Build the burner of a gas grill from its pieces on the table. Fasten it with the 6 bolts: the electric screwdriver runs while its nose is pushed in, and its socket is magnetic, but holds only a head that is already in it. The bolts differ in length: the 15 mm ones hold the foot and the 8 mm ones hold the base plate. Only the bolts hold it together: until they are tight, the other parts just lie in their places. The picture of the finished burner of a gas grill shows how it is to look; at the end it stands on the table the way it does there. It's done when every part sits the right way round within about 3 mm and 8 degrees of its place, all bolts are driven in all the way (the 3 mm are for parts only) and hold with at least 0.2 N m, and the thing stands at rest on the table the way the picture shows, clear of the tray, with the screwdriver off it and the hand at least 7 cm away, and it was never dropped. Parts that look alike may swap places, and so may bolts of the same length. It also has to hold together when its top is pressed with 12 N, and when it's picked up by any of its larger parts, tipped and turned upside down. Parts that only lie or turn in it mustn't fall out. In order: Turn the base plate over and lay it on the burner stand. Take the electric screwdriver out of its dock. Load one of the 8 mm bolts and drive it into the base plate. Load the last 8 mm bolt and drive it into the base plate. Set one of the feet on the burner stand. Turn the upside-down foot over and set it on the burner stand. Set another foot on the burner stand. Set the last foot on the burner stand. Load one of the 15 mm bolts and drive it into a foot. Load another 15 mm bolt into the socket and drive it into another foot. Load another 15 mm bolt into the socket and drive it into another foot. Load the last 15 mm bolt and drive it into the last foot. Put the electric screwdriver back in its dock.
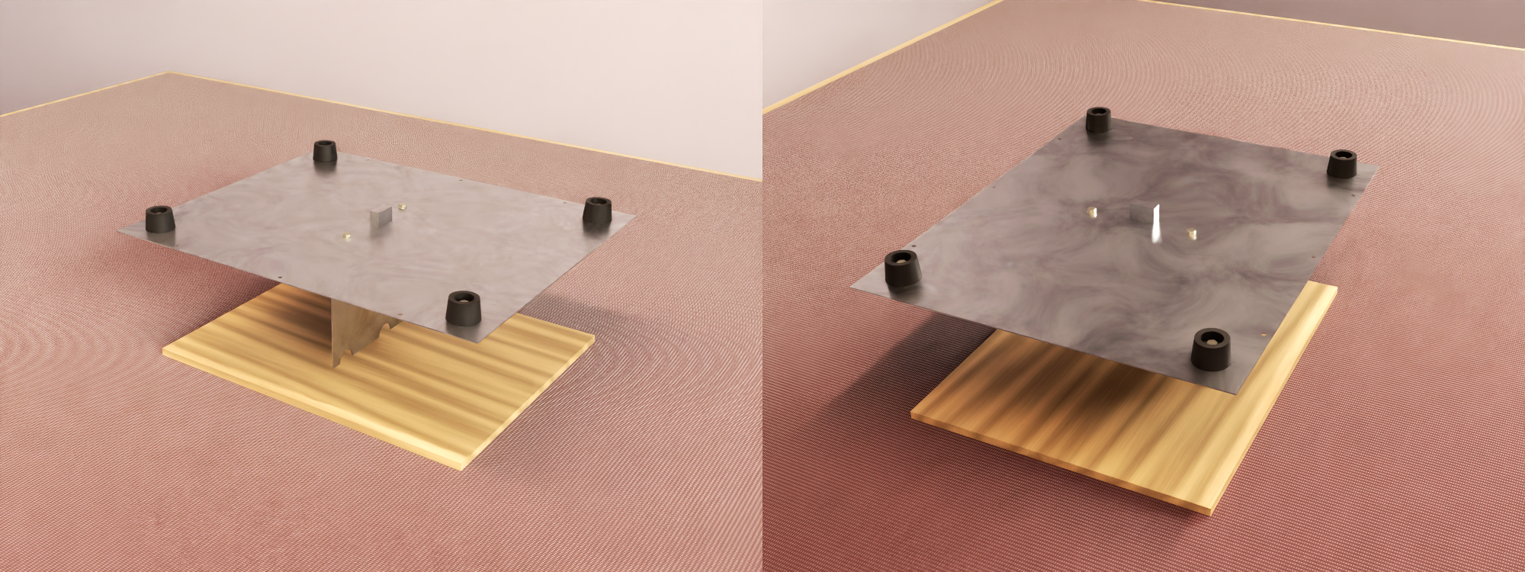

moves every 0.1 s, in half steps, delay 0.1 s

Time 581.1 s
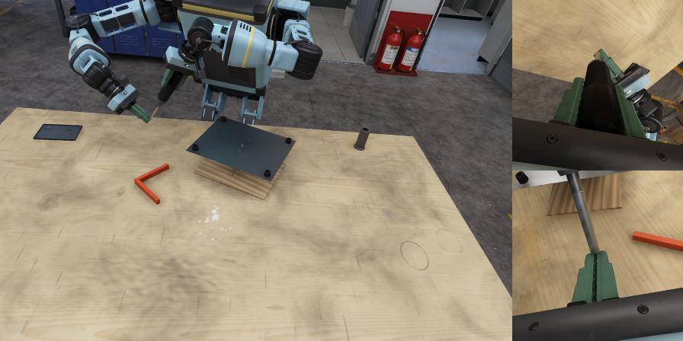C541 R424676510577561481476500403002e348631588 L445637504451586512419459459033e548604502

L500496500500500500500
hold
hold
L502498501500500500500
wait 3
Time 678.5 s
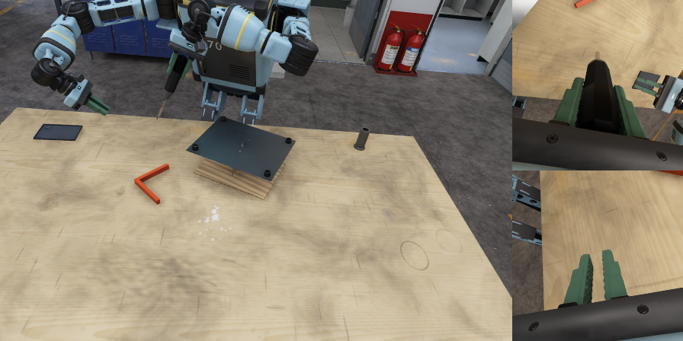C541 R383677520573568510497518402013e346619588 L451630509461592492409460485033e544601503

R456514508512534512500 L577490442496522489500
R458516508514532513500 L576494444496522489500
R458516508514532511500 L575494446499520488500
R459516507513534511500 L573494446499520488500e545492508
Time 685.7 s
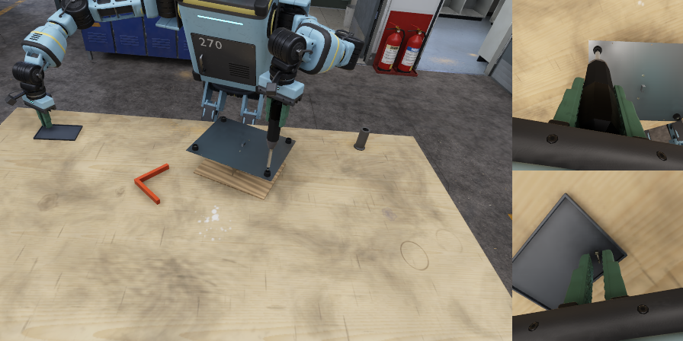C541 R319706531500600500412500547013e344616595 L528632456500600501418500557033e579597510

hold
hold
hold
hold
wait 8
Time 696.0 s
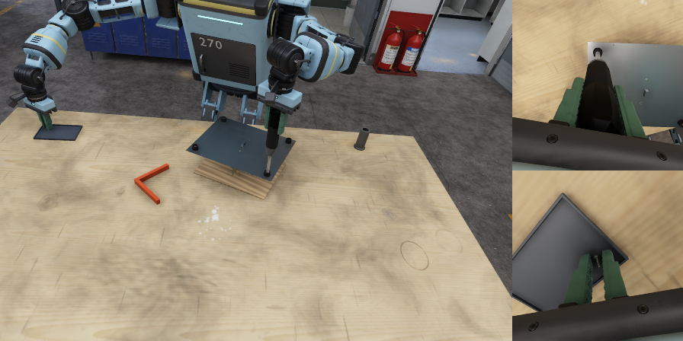C541 R318708531500600500412500547013e345618594 L528639456500600500418500557033e581601510

hold
hold
hold
L500506500
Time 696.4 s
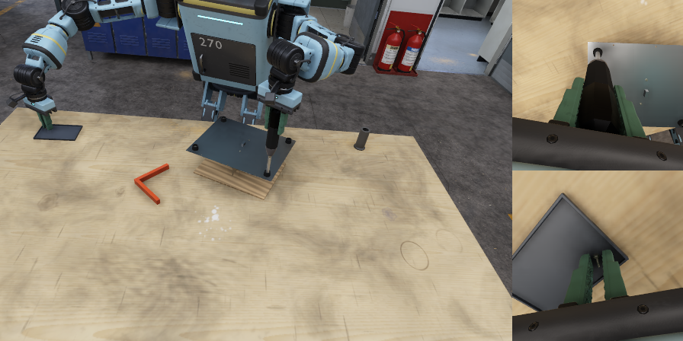C541 R318708531500600500412500547013e345618594 L529639456500600500418500557033e581601510

L500508500
hold
hold
hold
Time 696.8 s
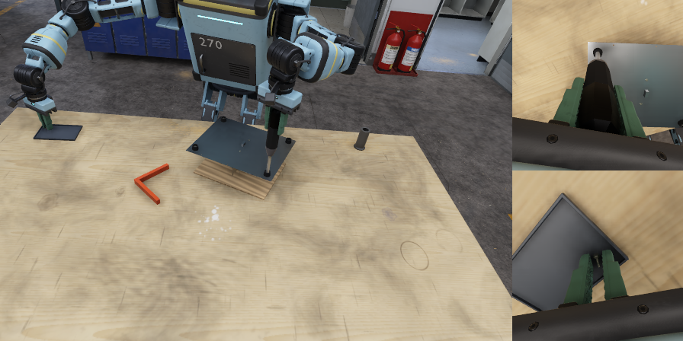C541 R318708531500600500412500547013e345618594 L529639456500600500418500557033e581601510

hold
hold
L498508499
hold
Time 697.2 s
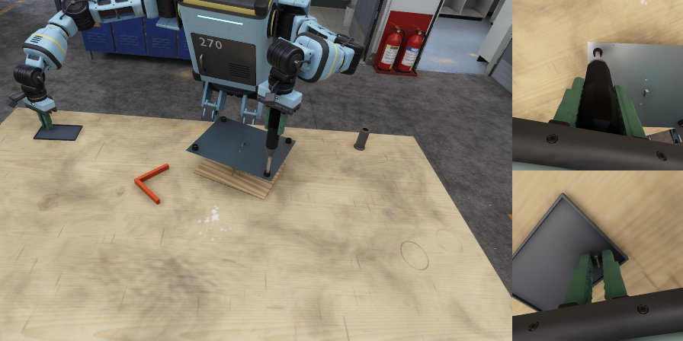C541 R318708531500600500412500547013e345618594 L529639456500600500418500557033e581601510

hold
hold
hold
hold
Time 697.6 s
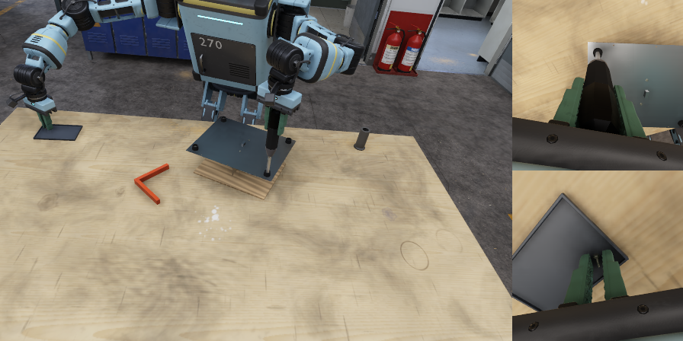C541 R318708531500600500412500547013e345618594 L528639456500600501418500557033e581601510

hold
hold
hold
hold
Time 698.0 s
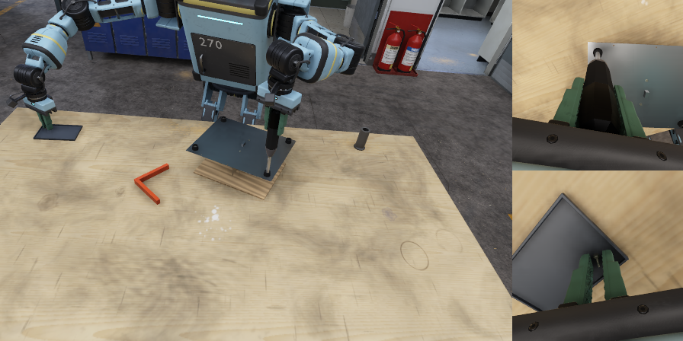C541 R318708531500600500412500547013e345618594 L528639456500600501417500556033e581601510

hold
L500508500
hold
hold
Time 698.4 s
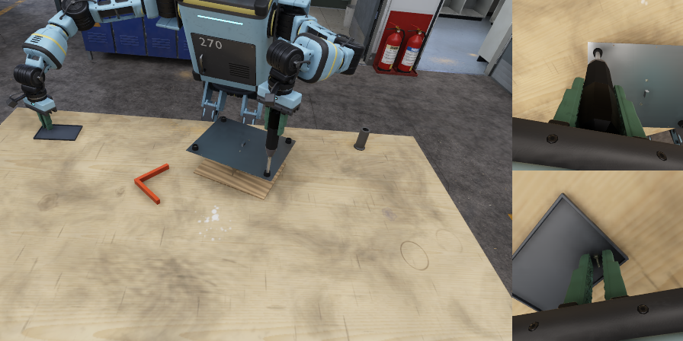C541 R318708531500600500412500547013e345618594 L528639456500600500418500557033e581601510

hold
hold
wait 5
L500504500
L500500500502498501500
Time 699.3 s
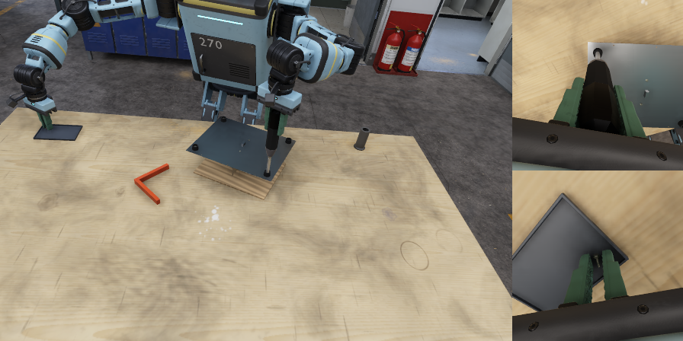C541 R318708531500600500412500547013e345618594 L528639456500600500418500557033e581601510

L500496500
L499494497501498498500
L498492499
hold
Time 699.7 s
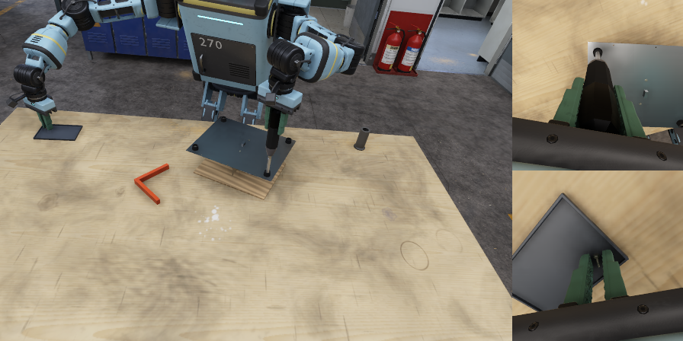C541 R318708531500600500412500547013e344618594 L528639456501600501417500556033e580601510

L500490504
L501488503
L500488500
hold
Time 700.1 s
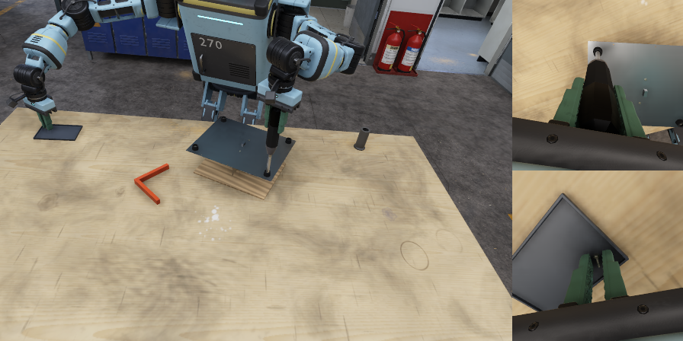C541 R318708531500600500412500547013e345618594 L528637456501600501417500556033e580600510

L498496499
hold
hold
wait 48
R500502500500500500494
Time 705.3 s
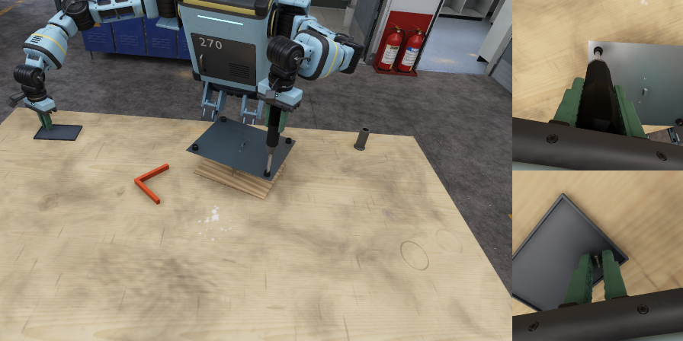C541 R318708531500600500412500547013e345618594 L529637456501600501417500556033e580600510

hold
hold
hold
R500500500500500500497
hold
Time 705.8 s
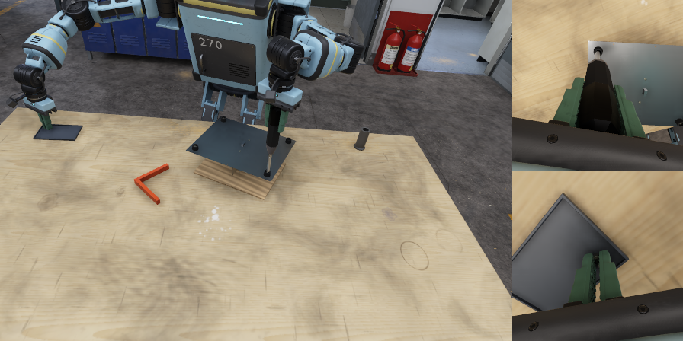C541 R319708531500600500412500547006e345618594 L528637456501600501417500556033e580600510

R501500498
R503500495
R503498490
R503498490
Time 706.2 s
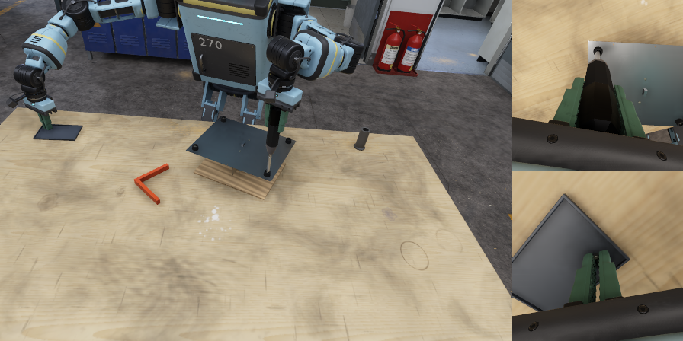C541 R319708530500600500412500547006e345618594 L528637456501600501417500556033e580600510

R503500490500500500506
hold
hold
hold
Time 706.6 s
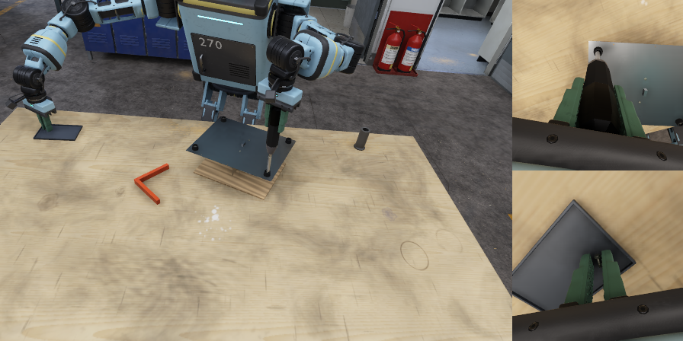C541 R319708528500600500412500547012e345618592 L528637456501600501417500556033e580600510

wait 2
R501500503
R502500505500502500500
R504500506
R505500509500502500500
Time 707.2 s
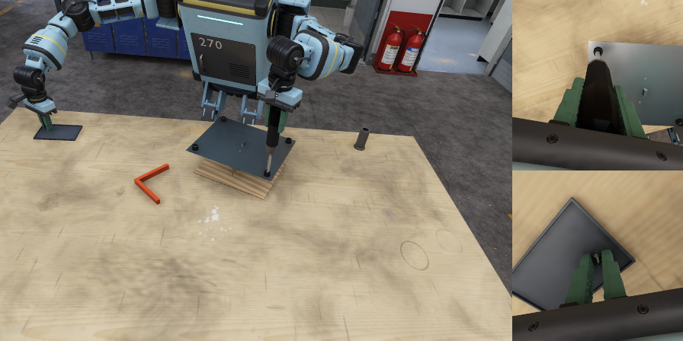C541 R320708529500600500412500548012e345618593 L528637456501600501417500556033e580600510

R505500507
hold
hold
R499500502
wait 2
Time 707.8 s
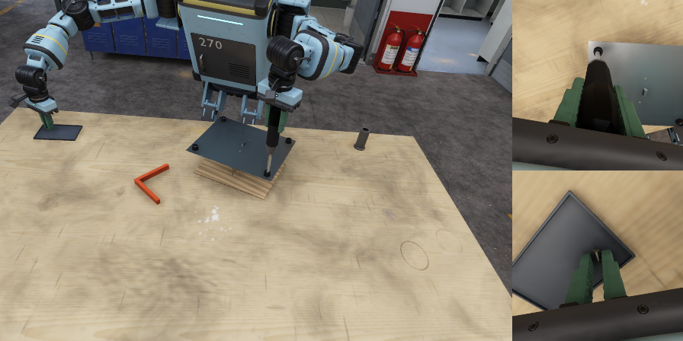C541 R320708530500600500412500548012e344617594 L528637456501600501417500556033e580600510

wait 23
R497502501500498500488
hold
R499502502500498500500
hold
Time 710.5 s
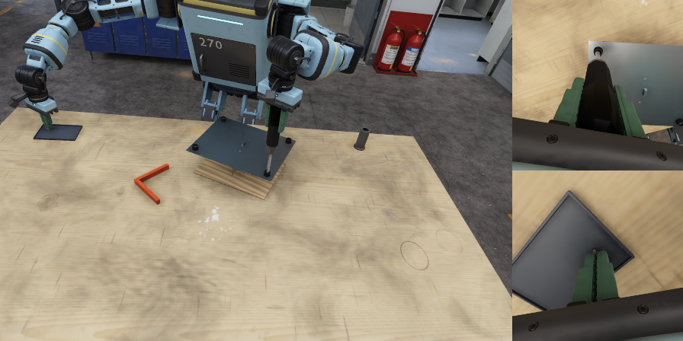C541 R320708530500600500412500547002e345618594 L528637456501600501417500556033e580600510

hold
hold
R500502500
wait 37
R500500500 L500494500
R500494500 L500488500
R504486500498498499500 L495482502501500503500
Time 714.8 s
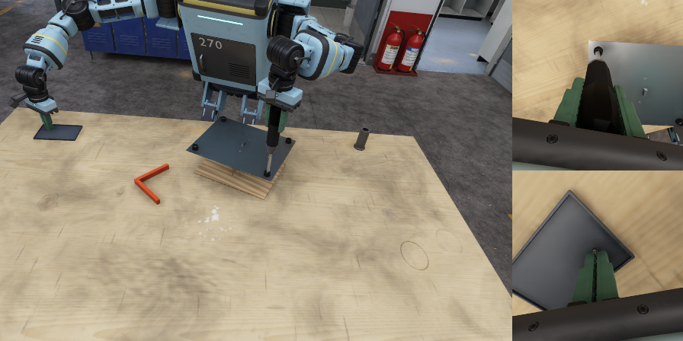C541 R320708530500600500412500547002e345618594 L529636456501600501417500556033e580600510

R512478497496496500500 L487478505
R527472495494492499500 L472476511503500504500
R546470493489486499500 L455474518506500505500e478484491
R563470490483482498500e488482543 L441478525508500506500
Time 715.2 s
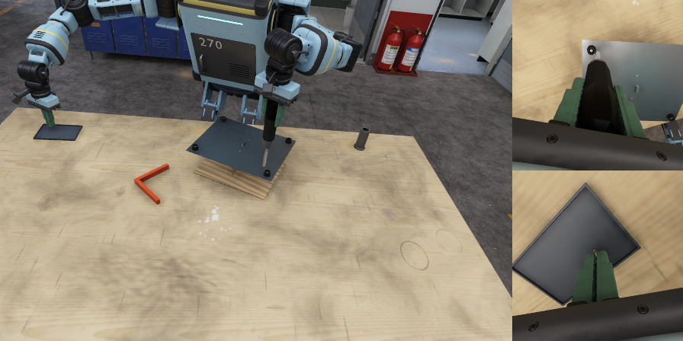C541 R324703529500600496410502543002e343615598 L524632457498600503417497555033e578599509

R577474488479476497500 L431484528510500507500
R587472482478474496500 L421486530509500509500
R590482484478472496500 L419496529511500510500
R588478483476472495500 L419492529511500510500
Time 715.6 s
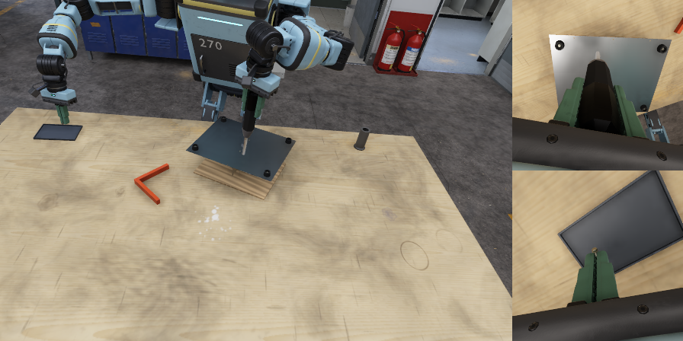C541 R341697527504598481404509525002e341612606 L509630463493599510417488555033e570597507

R588478485478472496500 L421492530511500510500
R588478483477474498500 L420494532511500510500
R588478483475474497500 L420492532511500510500e453498492
R588478483476472495500 L420492532511500510500
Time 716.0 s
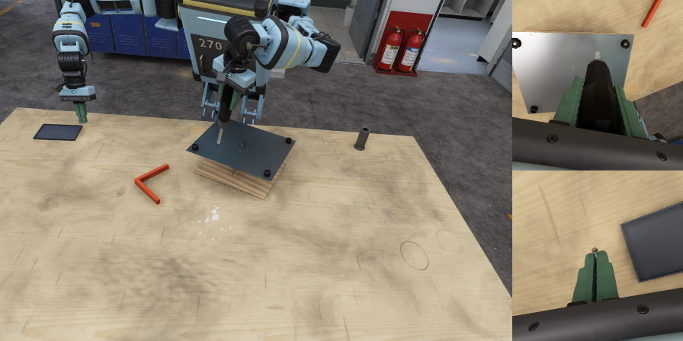C541 R360692523511593466401513503002e341612611 L491629470486597518418478554033e560598504

R590478484478472496500e499496497 L419492534511500510500
R590478484477472498500 L419496534511500510500
R591476482477472498500 L422496533511500510500
R590476484477472498500 L419494534511500510500e448500501
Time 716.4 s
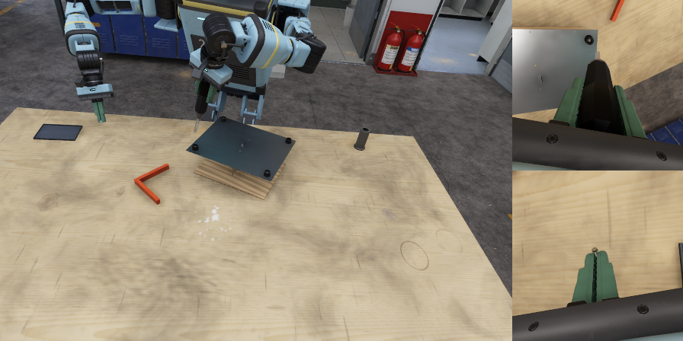C541 R380688519522586454403514480002e341612611 L474628477479594526420468551033e549599503

R588476483475474497500 L419496534511500510500
R588476483476474495500 L420496532511500510500
R588476483478472496500 L421498530511500510500
R589476481477472498500 L425502530509500509500
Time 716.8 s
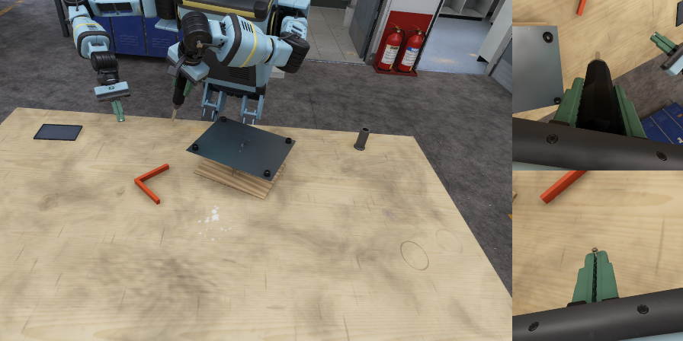C541 R399682516534576445410511459002e341614607 L456627484473590534423459548033e537600503

R589476481477472498500e509508460 L435506528507500508500
R584478483478474496500 L450510525506500505500
R571480486481478498500 L467514517505500504500
R556488490486484497500 L480518513
